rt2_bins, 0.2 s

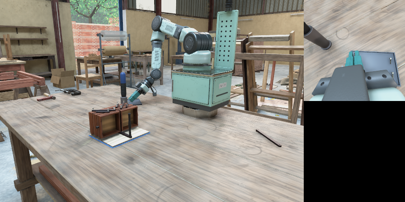R 162 -403 37, 71 -28 -65, -37 -93 0, 6. Camera 1030 668 389, -68 -69 -26, -71 70 -1

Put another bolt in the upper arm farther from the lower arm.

0 140 143 144 135 146 131 243
